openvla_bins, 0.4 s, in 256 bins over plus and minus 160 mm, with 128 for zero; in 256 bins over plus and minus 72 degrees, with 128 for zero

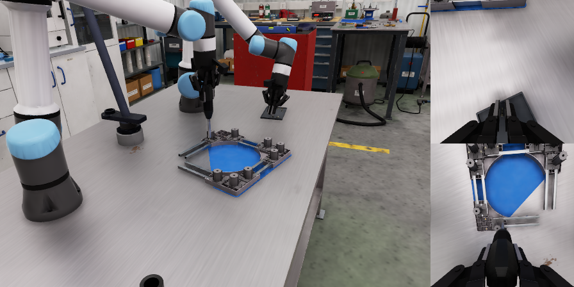R -29 -173 1118, 4 90 44, -70 34 -63, 34. L 246 -149 1395, -22 96 14, -73 -26 63, 8. Camera 1283, -4 -90 -43

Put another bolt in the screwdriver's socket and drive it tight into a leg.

127 130 129 128 128 128 73 128 128 128 128 128 128 27
